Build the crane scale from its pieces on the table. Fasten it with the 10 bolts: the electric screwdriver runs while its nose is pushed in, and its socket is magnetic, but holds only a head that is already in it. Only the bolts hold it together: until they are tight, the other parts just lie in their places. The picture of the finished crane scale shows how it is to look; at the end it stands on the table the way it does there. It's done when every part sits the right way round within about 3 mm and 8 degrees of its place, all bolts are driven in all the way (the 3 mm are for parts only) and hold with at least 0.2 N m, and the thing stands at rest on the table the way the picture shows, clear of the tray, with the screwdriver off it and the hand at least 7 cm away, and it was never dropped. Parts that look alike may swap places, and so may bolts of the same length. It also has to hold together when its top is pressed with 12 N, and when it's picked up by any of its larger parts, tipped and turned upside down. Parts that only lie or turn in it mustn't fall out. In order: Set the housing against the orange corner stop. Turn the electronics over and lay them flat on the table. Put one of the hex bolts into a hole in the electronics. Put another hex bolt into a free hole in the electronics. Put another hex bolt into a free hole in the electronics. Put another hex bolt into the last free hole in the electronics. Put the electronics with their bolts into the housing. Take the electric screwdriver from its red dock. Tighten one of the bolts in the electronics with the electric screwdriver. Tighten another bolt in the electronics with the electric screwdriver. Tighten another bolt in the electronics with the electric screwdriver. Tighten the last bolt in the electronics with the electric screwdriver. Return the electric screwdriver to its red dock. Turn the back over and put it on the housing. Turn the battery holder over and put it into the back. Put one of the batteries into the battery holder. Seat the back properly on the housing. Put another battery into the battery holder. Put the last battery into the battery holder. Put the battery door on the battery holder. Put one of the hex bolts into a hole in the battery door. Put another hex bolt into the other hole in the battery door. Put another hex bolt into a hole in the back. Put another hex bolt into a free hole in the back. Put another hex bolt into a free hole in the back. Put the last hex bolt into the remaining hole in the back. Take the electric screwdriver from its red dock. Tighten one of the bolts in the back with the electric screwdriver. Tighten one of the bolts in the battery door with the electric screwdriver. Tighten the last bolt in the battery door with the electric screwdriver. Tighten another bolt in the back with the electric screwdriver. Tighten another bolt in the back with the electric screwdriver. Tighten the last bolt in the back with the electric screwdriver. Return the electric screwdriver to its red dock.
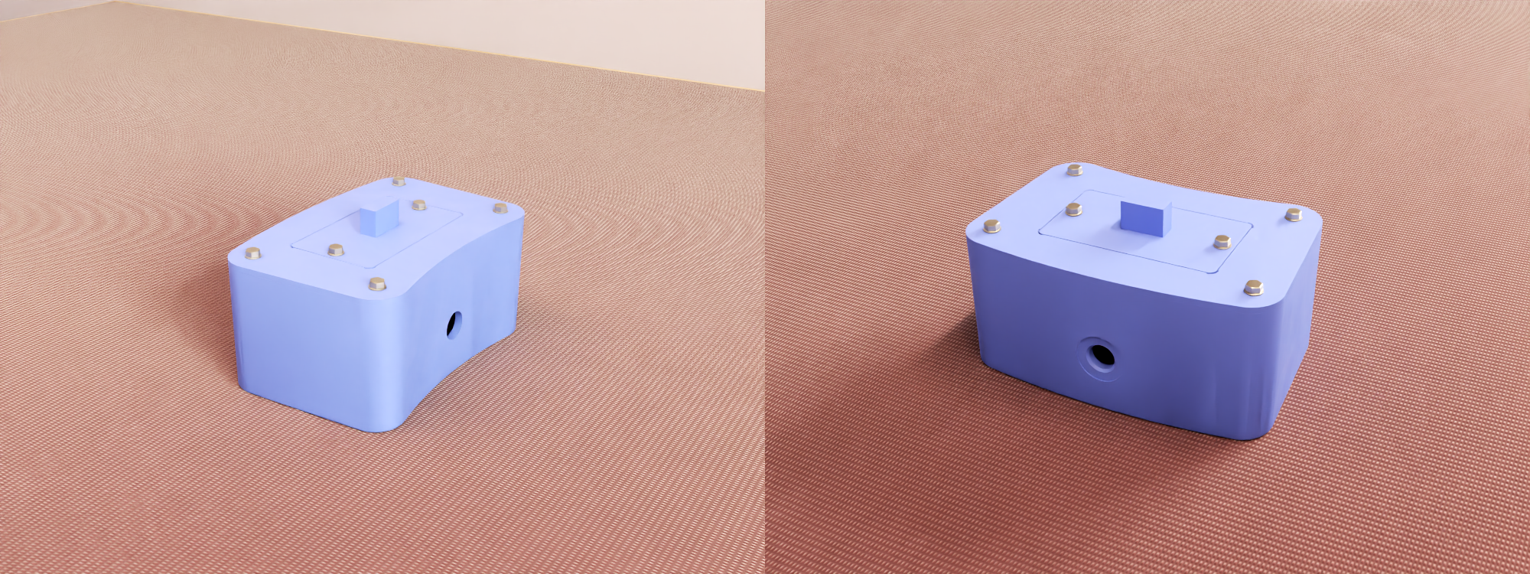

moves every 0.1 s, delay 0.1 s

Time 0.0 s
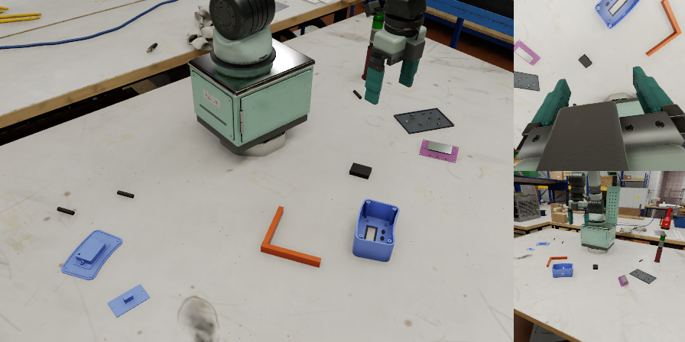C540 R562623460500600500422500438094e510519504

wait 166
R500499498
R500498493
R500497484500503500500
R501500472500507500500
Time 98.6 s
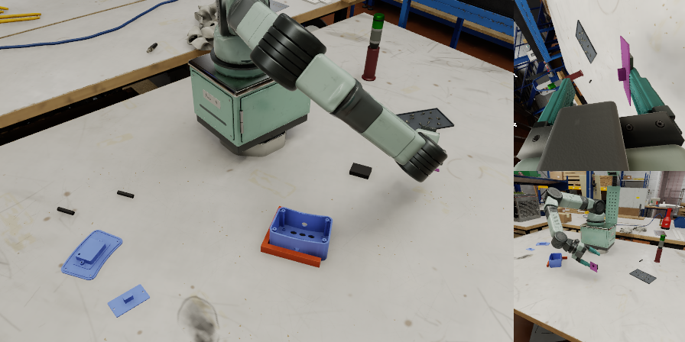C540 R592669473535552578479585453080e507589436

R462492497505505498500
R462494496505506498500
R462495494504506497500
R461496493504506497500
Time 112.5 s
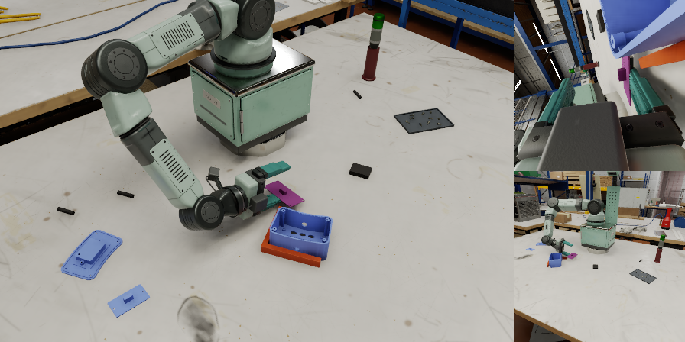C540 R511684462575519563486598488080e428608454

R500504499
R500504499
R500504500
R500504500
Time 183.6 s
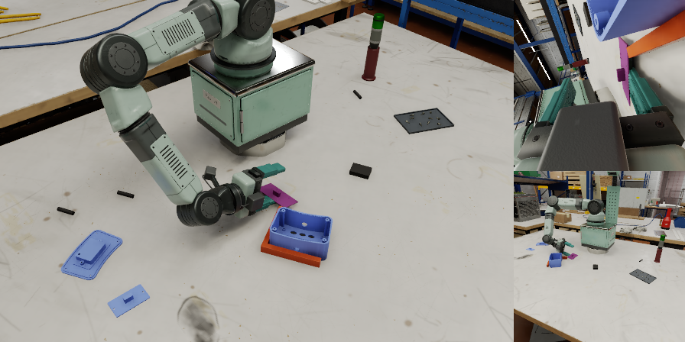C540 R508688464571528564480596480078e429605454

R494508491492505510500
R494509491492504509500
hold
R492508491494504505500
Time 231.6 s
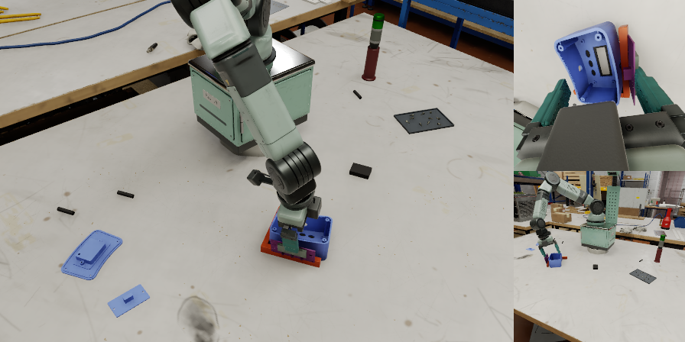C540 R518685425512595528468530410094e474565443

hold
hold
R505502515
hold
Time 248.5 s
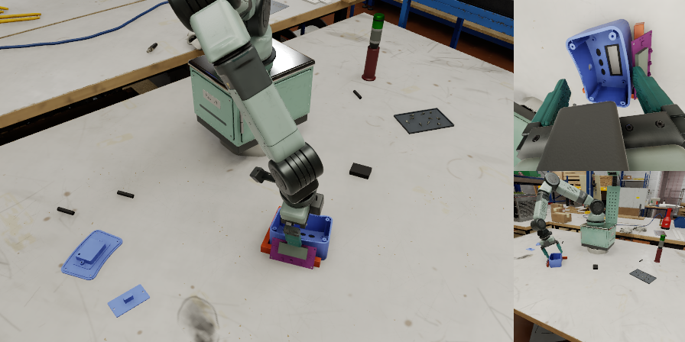C540 R520684429513593534468536412094e474566443

R501505503496500501500
R501506503494500502500
R501506503494500502500
R501505502494500502500
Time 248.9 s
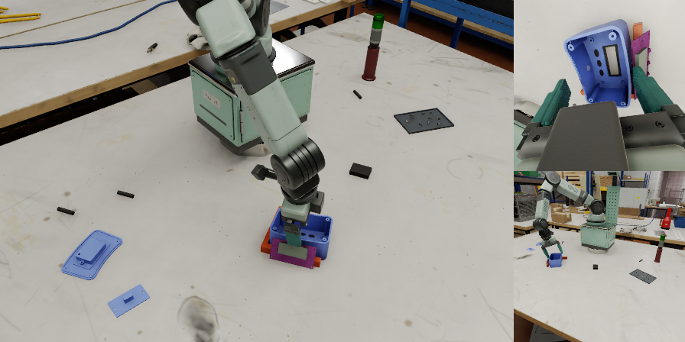C540 R520685429510596528467530410094e477563444

R500504500494500502500
R499502498
R498500496
R498499496
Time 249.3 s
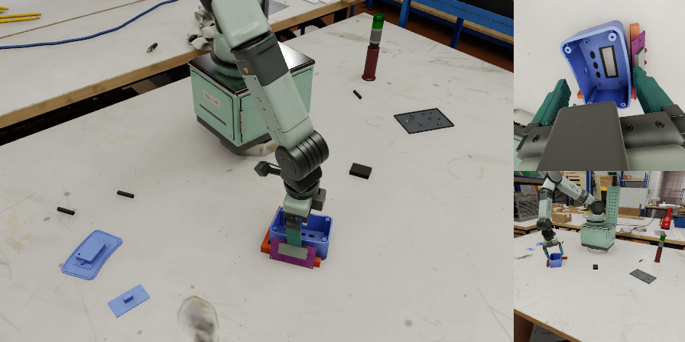C540 R520686429507598520466521408094e482560445

R498499495
R498499493
R498499493
R498500493
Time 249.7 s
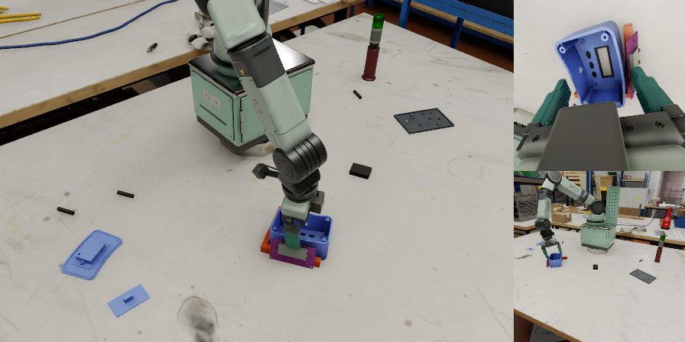C540 R519686427508598520466522408094e480561445

R498500492
R497501492
R497501492
R497501492
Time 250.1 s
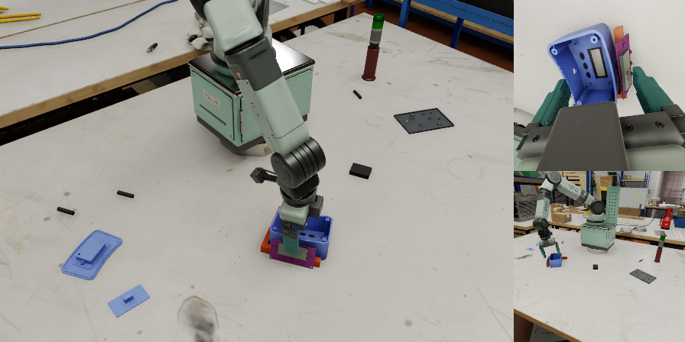C540 R518686424508598520466522408094e479562444

R497502493
R497503493
R497503493
R498502494
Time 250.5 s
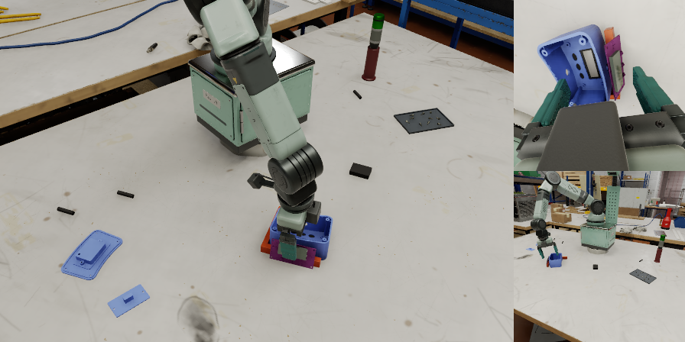C540 R516687421508598520466522408094e478564443

R498502495
R499501497
R499499498
R500495498
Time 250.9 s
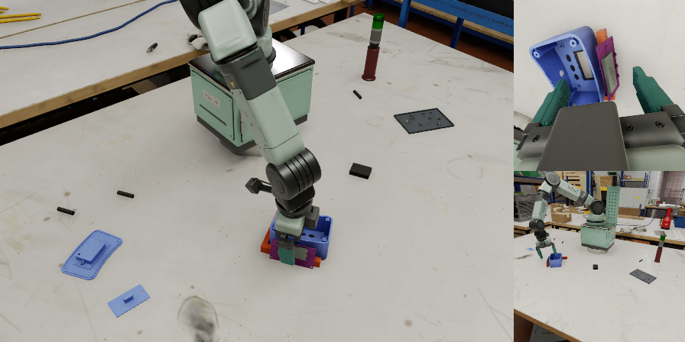C540 R516688419508598520466522408094e478565443

R500492498
R500489499
R499487499
R499486499
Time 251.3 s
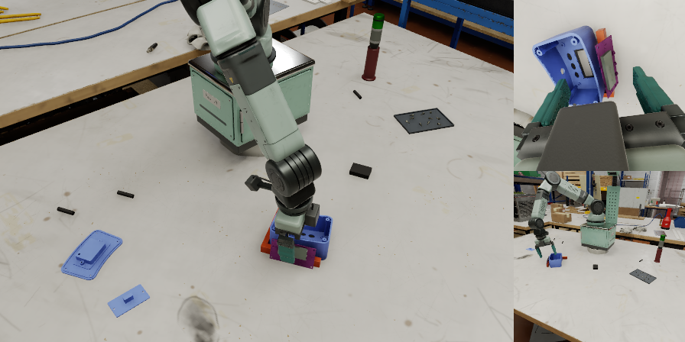C540 R515685418508598520466522408094e477563444

R499488499
R499493499
hold
hold
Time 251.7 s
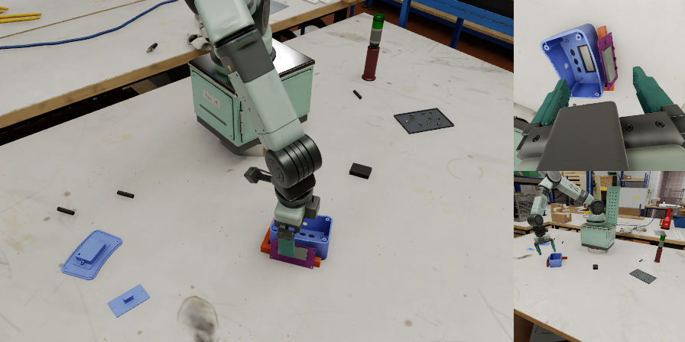C540 R515680418508598520466522408094e476560446

hold
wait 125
R499500500499500500460
R495501501497499501460
R489503502495499502460
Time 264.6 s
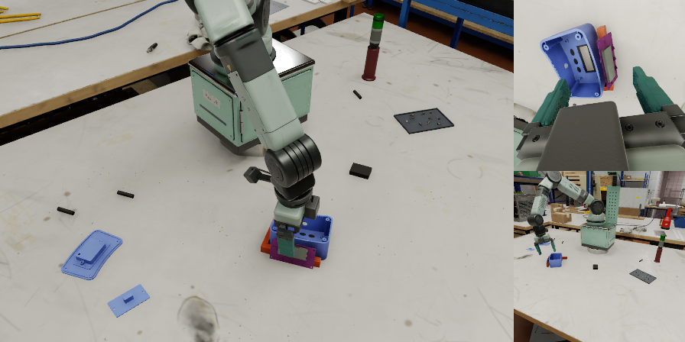C540 R515680418507598519467521408094e476560446

R485505501492498503460
R484507500490498503460
R487510500489498504460
R491511500490498503460
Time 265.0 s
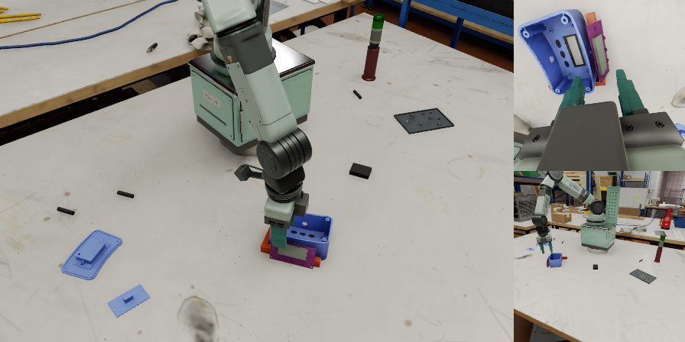C540 R508683418503600507468508405041e478556448

R495510501494499502466
R498508501
R500505500
R500502500
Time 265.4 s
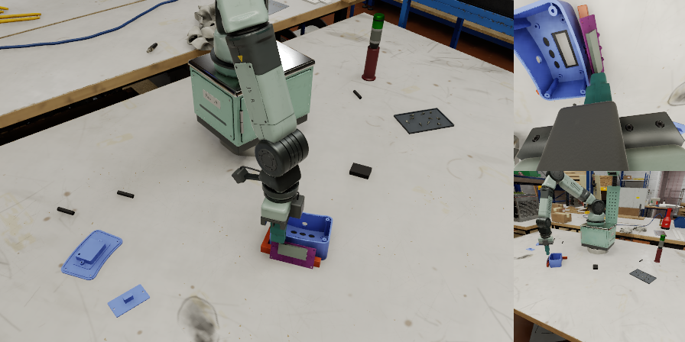C540 R507687418500600500469500405000e484555448

R500502502
R500503503
R501504503
R501503502
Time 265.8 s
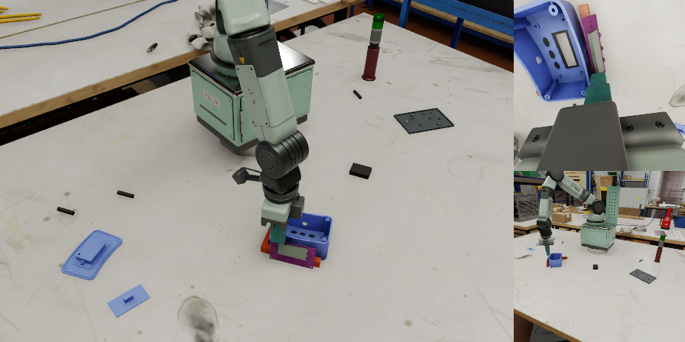C540 R507688419500600500469500405000e485555448

R501503501
R501503500
R501503500
R500502500
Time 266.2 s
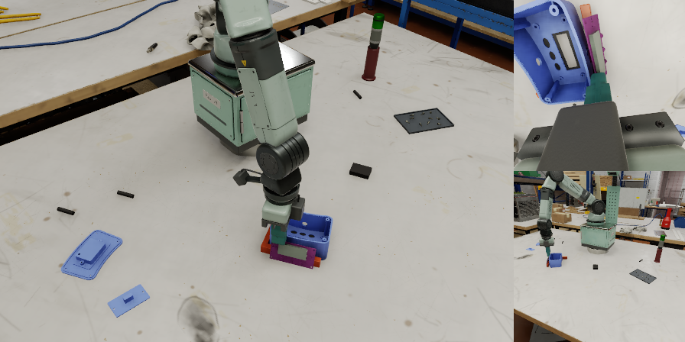C540 R507689419500600500469500405000e486556447

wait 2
R499501499
R499501498
R498501497
R498502496
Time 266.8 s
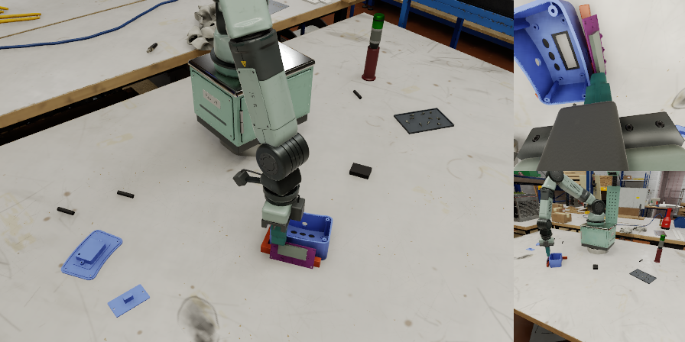C540 R507689419500600500469500405000e486557447

R498501496
R498501496
R498501495
R498501494
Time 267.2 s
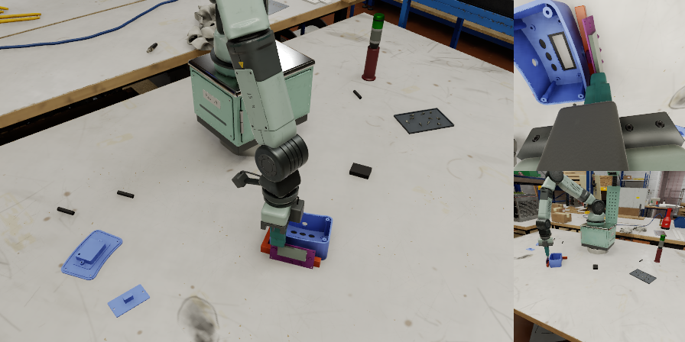C540 R507689417500600500469500405000e485557447

R498502494
R498502494
R498502493
R498503493
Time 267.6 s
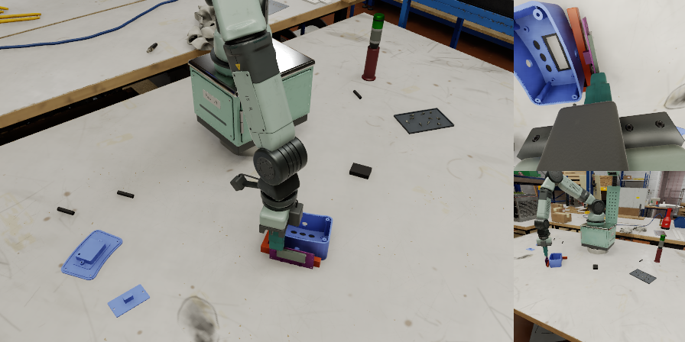C540 R506689415500600500469500405000e483558446

R499503493
R498504493
R498504494
R499505495
